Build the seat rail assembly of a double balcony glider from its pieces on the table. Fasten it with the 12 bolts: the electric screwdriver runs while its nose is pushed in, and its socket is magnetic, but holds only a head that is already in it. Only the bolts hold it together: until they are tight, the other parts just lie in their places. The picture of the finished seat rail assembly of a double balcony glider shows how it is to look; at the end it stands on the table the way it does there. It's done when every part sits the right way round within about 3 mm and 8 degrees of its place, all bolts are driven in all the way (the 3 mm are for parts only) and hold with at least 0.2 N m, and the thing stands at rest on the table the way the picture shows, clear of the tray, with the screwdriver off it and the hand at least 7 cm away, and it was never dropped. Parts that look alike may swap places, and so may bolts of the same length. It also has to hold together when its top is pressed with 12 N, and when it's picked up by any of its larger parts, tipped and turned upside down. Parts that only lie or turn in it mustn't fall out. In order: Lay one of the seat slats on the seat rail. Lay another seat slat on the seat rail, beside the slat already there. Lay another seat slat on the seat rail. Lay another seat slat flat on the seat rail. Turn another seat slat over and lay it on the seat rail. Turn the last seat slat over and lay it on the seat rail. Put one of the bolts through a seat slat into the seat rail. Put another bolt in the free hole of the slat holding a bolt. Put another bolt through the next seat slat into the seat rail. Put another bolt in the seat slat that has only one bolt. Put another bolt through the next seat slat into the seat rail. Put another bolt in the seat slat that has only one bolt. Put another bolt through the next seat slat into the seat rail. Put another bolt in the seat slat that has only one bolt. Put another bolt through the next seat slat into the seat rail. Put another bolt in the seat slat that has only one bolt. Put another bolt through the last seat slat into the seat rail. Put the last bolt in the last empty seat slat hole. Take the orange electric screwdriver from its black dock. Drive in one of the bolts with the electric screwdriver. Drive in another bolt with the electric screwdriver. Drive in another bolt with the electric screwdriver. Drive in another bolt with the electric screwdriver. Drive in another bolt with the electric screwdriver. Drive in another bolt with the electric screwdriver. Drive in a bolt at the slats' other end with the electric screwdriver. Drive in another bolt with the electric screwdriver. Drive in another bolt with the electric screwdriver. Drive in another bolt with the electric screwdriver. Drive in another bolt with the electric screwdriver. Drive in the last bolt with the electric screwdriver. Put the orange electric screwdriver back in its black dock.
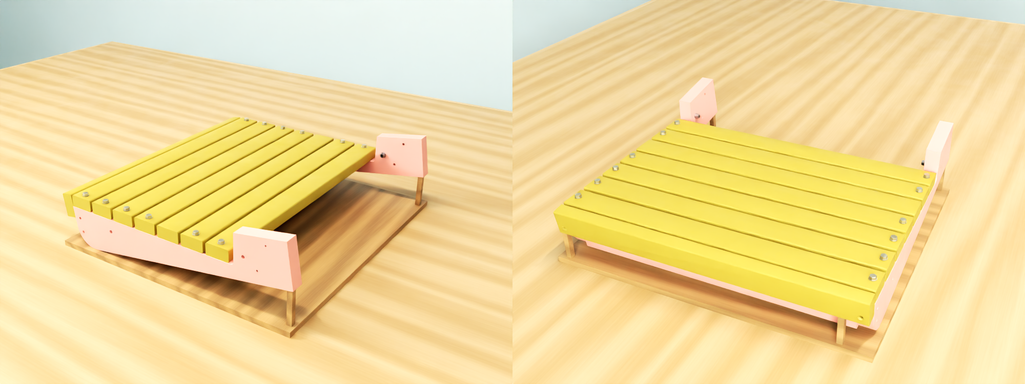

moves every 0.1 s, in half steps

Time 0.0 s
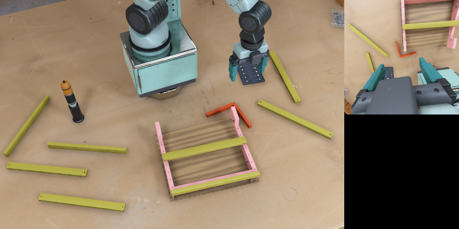C551 R550728477500600500406500467094e496622515

hold
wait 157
R504498502500500500489
R516496510
R532494520500502500478
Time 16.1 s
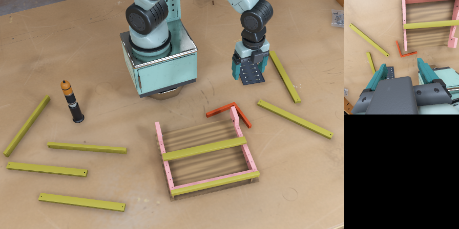C551 R553727479500600500406500467076e497622516

R552496535
R566500549500504500491
R575506563500504500500
R578512570500504500493
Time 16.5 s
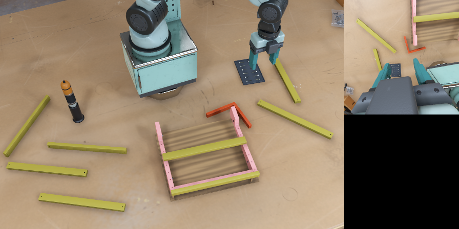C551 R567728490500600500405500470057e503624517

R578516573500504500500
R574520577500506500493
R569522581
R564526584502504499494
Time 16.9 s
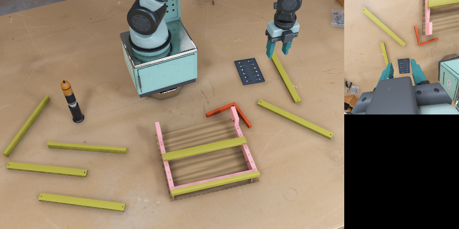C551 R582732507499600500404500473043e514629521

R559530584502504499500
R556534584500504500493
R549538584499504498500
R544542588499504498500
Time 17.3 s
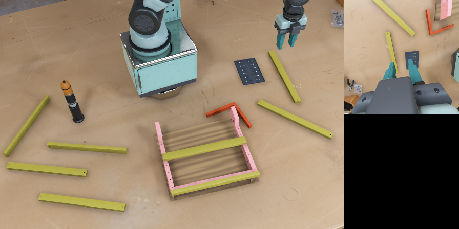C551 R593740525500600500403500476036e524635528

R537546586500504500500
R534552586
R532560583502502499500
R529568580500504497500
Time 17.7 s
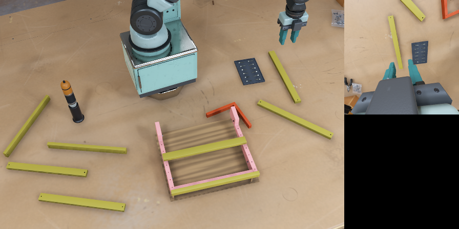C551 R600752543499600500402500478036e534644536

R524576571
R520582562500502500500
R513590554
R507596546
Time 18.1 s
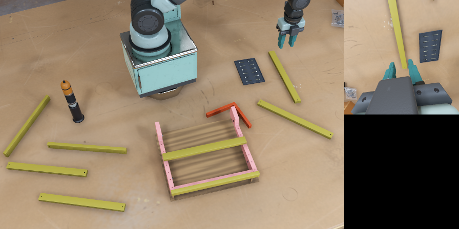C551 R604770556499600500402499480036e543656545

R504594533502502499500
R504586520
R500572510
R499552506
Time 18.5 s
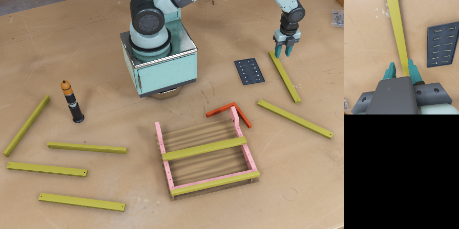C551 R604787560499600501402500481036e549668549

R498536504
R497522503
R498510501
hold
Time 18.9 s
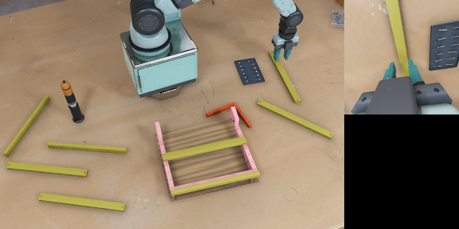C551 R604791561500600501402500481036e551672549

hold
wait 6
R500504500
R496514498
R493526498
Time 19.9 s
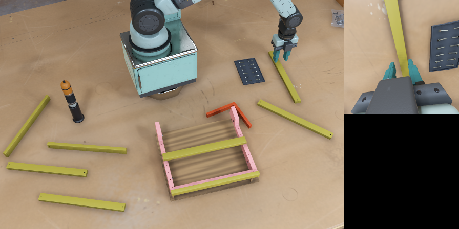C551 R603793560500600501402500481036e551672549

R493532498
R493532498497500500500
R496526498
R500518500
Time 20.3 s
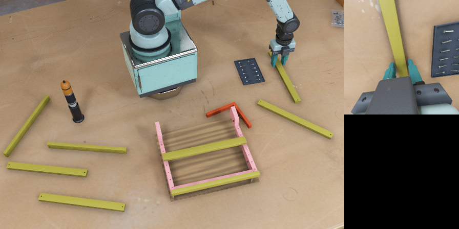C551 R602799560500600499402500481036e553677551

hold
R500502500500500500464
hold
hold
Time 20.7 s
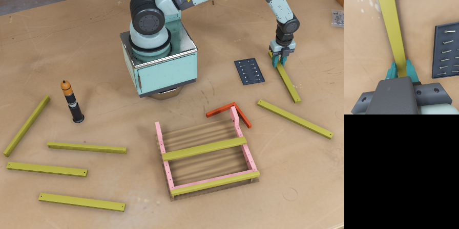C551 R602800560500600499402500481026e553677551

hold
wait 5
Re499500511
hold
hold
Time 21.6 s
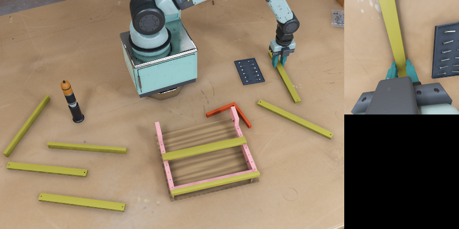C551 R602800560500600500402500481026e553677552

hold
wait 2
R500492500
R500478500
R499458493500502500500
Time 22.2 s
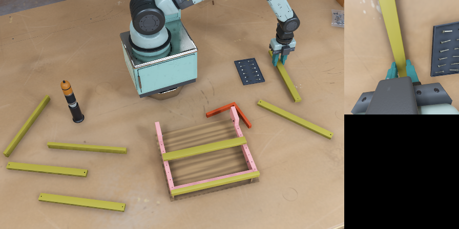C551 R602797560500600500402500481026e552676552

R498442481499506498500
R495440460499512498500
R492446440499518498500
R486456421499522498500
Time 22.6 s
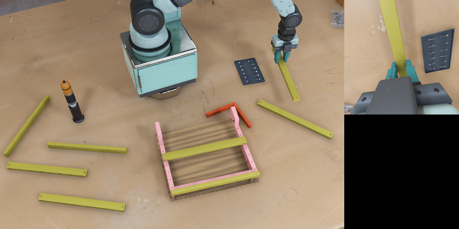C551 R601785550501600499400501491026e548665548

R480460413497526497500
R475466404497530497500
R474472402497530497500
R474478402497532497500
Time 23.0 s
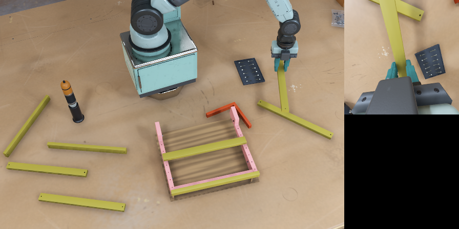C551 R596779530503600498401504512026e544657538

R471482408497532497500
R465484407496532495500
R461484405496530495500
R457486406497532497500
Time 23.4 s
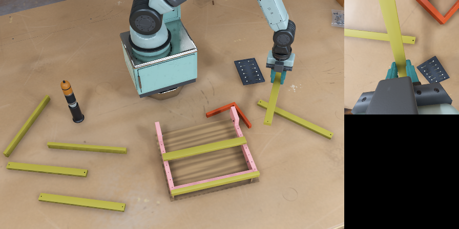C551 R589775510506600495407507535026e540651530

R452490407497532497500
R449494413496532495500
R443494415496534495500
R440494420497534497500
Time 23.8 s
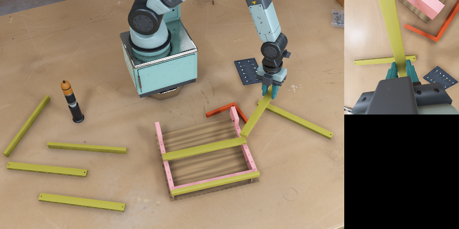C551 R577774491507599491419511557026e536648521

R434496420496534498500
R433500425495534497500
R426504426495536497500
R424504430497536497500
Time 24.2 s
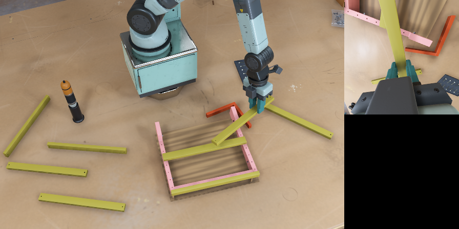C551 R562774475507599487436515576026e531645512

R422502430497536497500
R418504432495536497500
R415506441495536497500
R415510451495534497500
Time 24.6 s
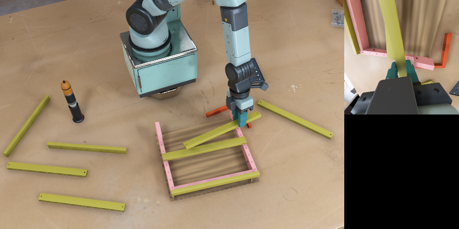C551 R545775461506598483459519590026e525644502

R421512461496532498500
R436516472497526500500
R449520479497520500500
R467518485497514500500
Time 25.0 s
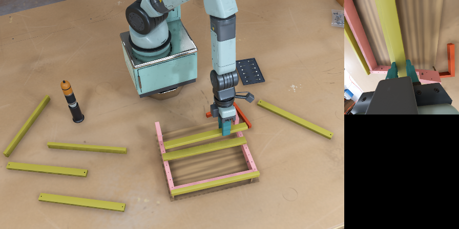C551 R532779455504598479476521595026e519644493

R478516492499510498500
R489510496
R496504498
hold
hold
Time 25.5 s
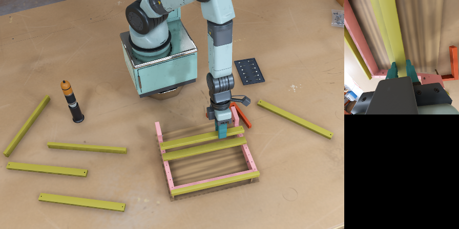C551 R530781455504598479479521595026e518646490

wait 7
R500506500
R501516502
R501522504501500502500
R500520503
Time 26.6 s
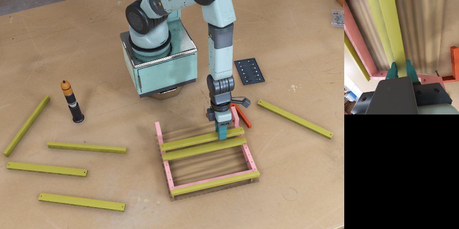C551 R530784455504598480479521596026e519648488

R500512500500500500500
R500506500
hold
hold
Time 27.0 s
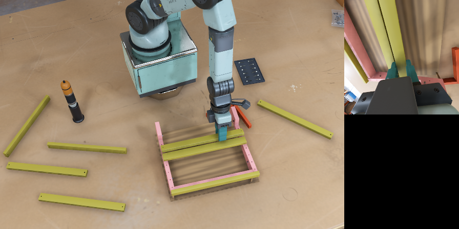C551 R530786455504598480479521596026e519650487

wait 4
R500502500
R500504500
hold
R500502500500500500514
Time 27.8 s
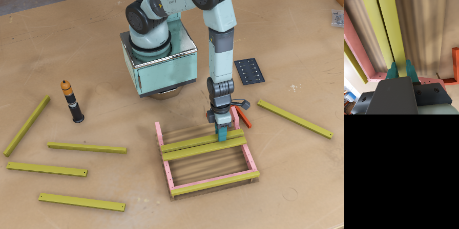C551 R530786455504598480479521596026e519650486

R500500500500500500506
hold
hold
hold
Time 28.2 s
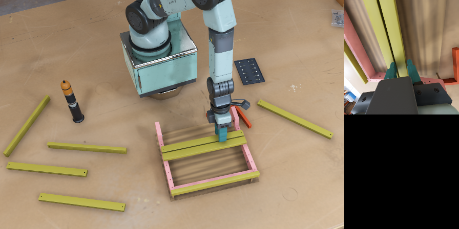C551 R530786455504598480479521596032e519650486

hold
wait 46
R500498500
R500486500
R500474500500500500504
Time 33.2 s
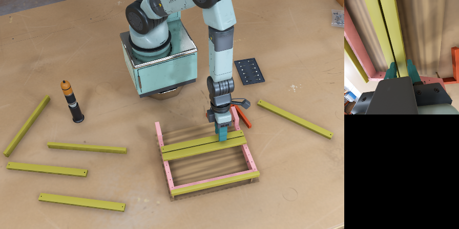C551 R530784455504598480479521596032e519649487

R497468500
R492470496501502502500
R477478485505504506500
R459486472507504512503
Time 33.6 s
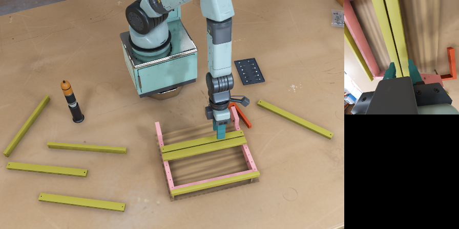C551 R527779453501598482480518596039e518645491

R435492462513506515500
R417496459518508519500
R406498458521510519500
R404498459522510518504
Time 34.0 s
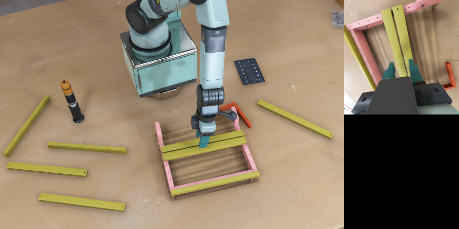C551 R509778444488599495485503599043e516647486

R404498465523510515500
R402498472524510514500
R398500477526510512500
R398504480526510510504
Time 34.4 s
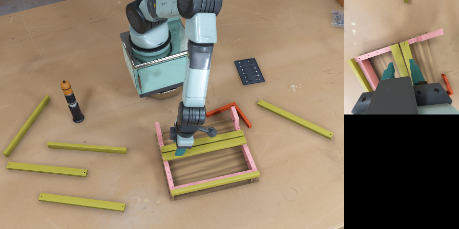C551 R488778438479597515492483598047e510652476

R396506484528512506500
R397506491529512504503
R399504497528512503500e436536444
R402504503528510500500
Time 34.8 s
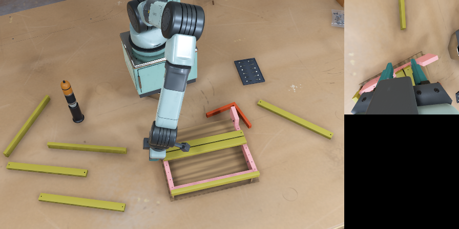C551 R466779437479591536502463593050e499660463

R404506512529512497500
R406510518527512496500
R403512523528512493500
R401514527528514490500
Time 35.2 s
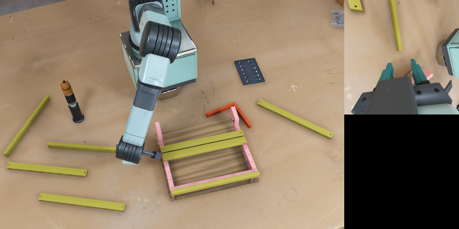C551 R446781441487582556507444583050e483669454

R406514531527514488500
R413514533525514487500
R423518532524512485500
R432522530520512486500
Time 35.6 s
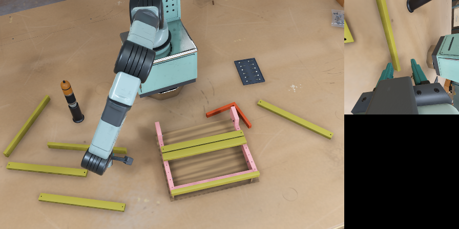C551 R428784447501570571508429570050e464681448

R448524525514510489500
R461524522511508491500
R474522516508504494500
R486516509
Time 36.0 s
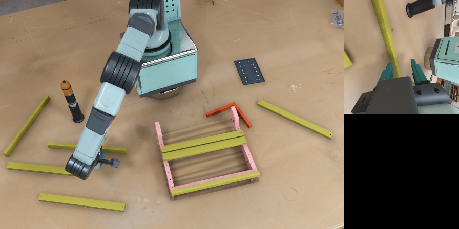C551 R420789451508565576507424564050e453690447

R494510502502500499500
hold
hold
hold
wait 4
